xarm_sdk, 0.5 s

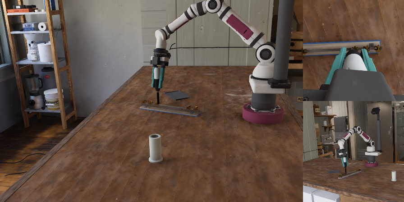R 486 -61 125, 10 24 -96, 91 -41 -1, 30. Camera 206 1356 516, 20 -93 -31, -98 -20 -4
arm.set_servo_cartesian([485.7, -61.2, 125.4, -179.7, -15.3, 65.9])
arm.set_gripper_position(320)

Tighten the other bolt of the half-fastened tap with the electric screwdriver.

arm.set_servo_cartesian([485.7, -61.2, 120.6, -179.8, -15.2, 66.0])
arm.set_gripper_position(0)
